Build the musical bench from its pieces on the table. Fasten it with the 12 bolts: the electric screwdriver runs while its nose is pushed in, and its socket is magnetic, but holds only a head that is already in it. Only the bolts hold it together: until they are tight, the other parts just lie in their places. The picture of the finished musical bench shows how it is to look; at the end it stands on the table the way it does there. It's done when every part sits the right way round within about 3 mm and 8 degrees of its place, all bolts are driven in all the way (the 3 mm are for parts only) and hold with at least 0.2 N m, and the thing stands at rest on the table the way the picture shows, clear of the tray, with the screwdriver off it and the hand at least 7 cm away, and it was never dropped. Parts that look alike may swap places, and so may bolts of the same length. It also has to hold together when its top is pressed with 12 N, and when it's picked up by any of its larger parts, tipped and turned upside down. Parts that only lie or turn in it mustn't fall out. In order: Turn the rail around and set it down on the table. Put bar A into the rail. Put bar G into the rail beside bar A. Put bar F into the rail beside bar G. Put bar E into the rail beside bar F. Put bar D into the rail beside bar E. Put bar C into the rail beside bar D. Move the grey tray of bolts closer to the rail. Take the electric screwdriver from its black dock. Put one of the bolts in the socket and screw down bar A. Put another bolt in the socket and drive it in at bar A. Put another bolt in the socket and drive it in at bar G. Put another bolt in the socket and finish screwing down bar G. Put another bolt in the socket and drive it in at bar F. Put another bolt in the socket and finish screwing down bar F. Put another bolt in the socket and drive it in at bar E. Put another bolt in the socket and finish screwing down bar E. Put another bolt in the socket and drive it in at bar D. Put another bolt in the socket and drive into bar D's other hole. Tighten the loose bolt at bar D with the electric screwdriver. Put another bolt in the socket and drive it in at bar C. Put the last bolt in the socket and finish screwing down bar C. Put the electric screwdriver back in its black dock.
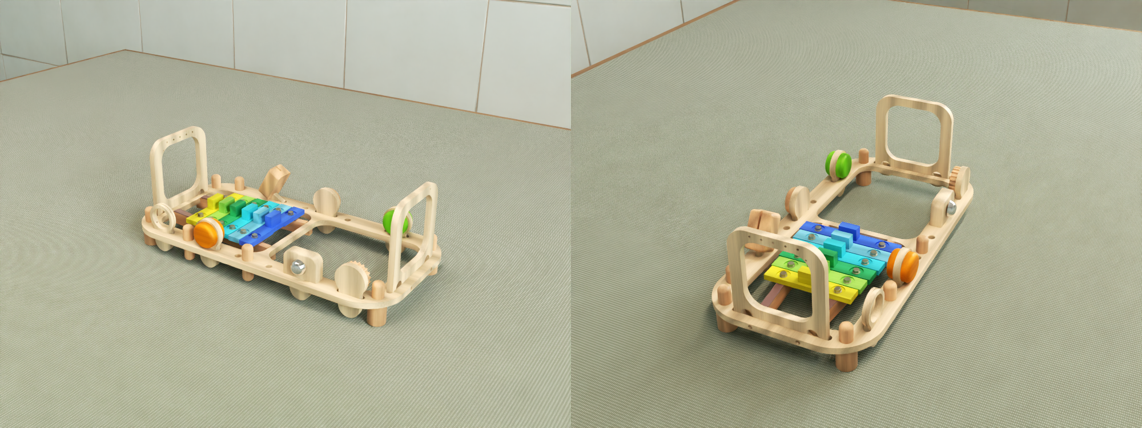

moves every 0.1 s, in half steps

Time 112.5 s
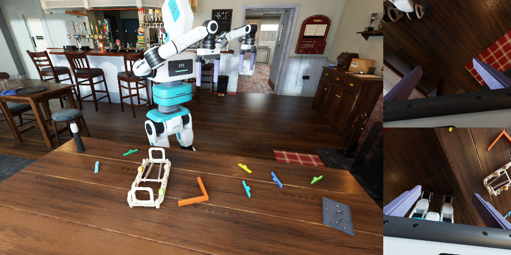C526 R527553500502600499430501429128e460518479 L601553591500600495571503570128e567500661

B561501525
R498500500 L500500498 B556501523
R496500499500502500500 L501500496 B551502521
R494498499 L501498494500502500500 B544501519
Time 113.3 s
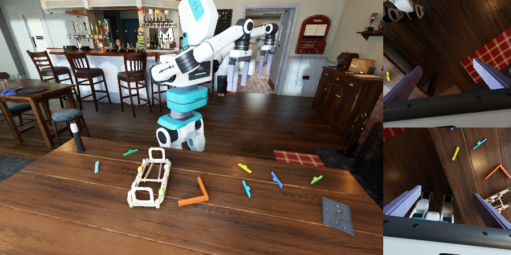C526 R559553480501600500435501424128e498518451 L626554576500600496566503575128e587498641

R487500496498504498500 L498500487500504500500 B502500498
R483498493498504498500 L499498482498504500500 B502500489
R482500485500506500500 L503498470500506500500 B504500480
R481502478502508502500 L505500460500508500500 B507500471
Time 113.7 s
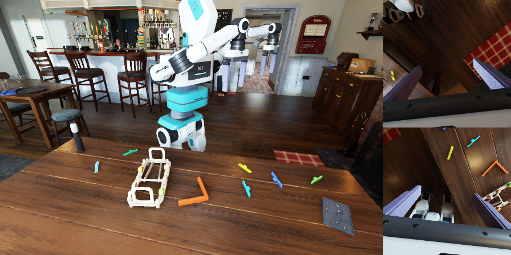C526 R553553474502600499429501430128e492519448 L627553564499600496572503569128e591495634

R477502480502508500500 L501502460500508500500 B509500462
R474500483500508500500 L499500461500508500500 B511500454
R474500485500508500500e473494489 L498500463500508498500 B512499447
R476500488500506500500 L498500467500506500500 B513499440
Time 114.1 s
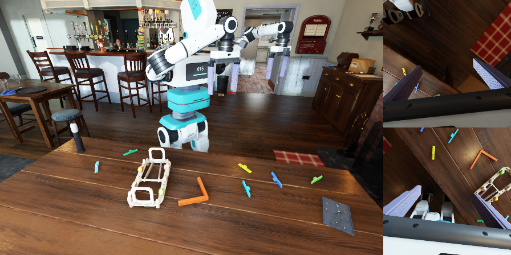C526 R538553461502600499417501444128e472519443 L628553536499600497584503555128e603492608

R477500490500506500500 L493500468498506500500 B514499434
R481500493500506500500 L493500472498506500500 B515499430
R483500495500504500500 L494500479500504500500 B516499426
R484500497502504500500 L495500483500504500500 B516499423
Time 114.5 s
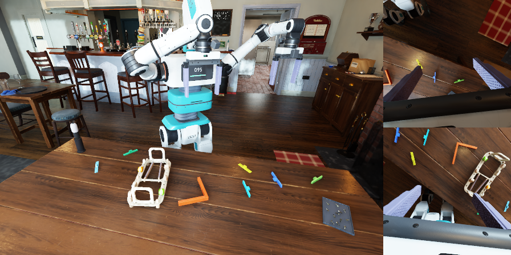C526 R511553445502600498405501470128e446520444 L618553491498600497596503528128e613490572

R488500498 L494500487 B517499422
R492500499500502502500 L495498491498502500500 B517499422
L497500495 B517499422
R500498502500500500500 L500500500 B516499424
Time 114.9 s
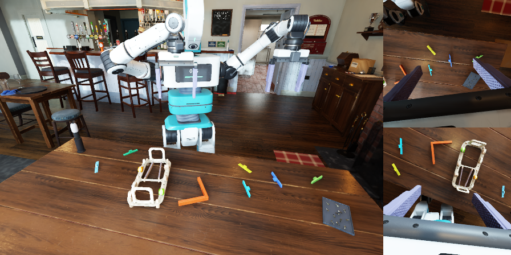C526 R485553438501600498400501496128e422520452 L600553454497600497600503503128e615490533

R502498500 L501500504 B516499427
R506500499500498500500 L505500509500498500500 B515499431
R511500498500496500500 L510500510500496500500 B514499436
R514500498500496500500 L516500513498494500500 B512499443
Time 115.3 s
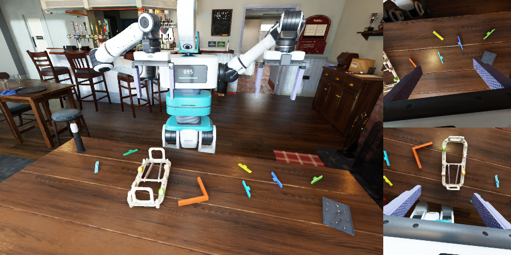C526 R464553436501600498401501515128e404520464 L581553429497600498599503484128e611490503

R519500497500496500500 L519500518498494500500 B511499450
R521500494500494502500 L521500520500496500500 B509500457
R522500492500494502500 L525500519500494500500 B507500465
R526500490500494500500 L529500519500492500500 B505500474
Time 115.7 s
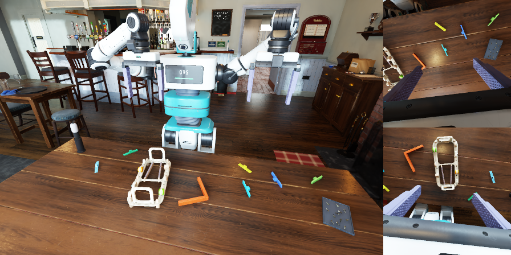C526 R456553435500600499403500523128e398519471 L571554420497600498597503476128e608492488

R528498491498492500500 L529498521500492500500 B504500483
R528500491500492500500 L531500522500492500500
R526500488500492500500 L533502522500494500500
R524500492500492500500 L527500519500494500500
